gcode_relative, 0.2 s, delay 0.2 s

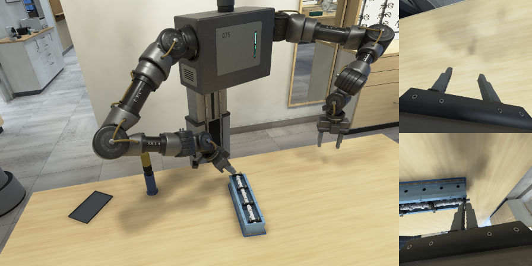R 259 -138 84, 16 58 -80, -97 25 -1, 6. L 401 268 116, 0 0 -100, 73 68 0, 60. Base. Camera 904 -647 744, -75 43 -51, 53 84 -7

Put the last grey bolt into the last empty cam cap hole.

T1 G91 G1 X0.0 Y-0.5 Z-2.1 A0.0 B0.0 C0.0 S0.3
